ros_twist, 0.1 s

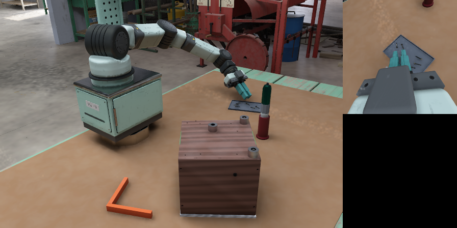R 248 522 46, 78 -25 -58, -30 -95 0, 10. Camera 890 -694 634, -61 66 -45, 75 66 -4

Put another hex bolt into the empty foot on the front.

twist: {linear: {x: -0.001, y: -0.001, z: -0.010}, angular: {x: 0.00, y: 0.00, z: 0.09}}
gripper: {position: 0.010}
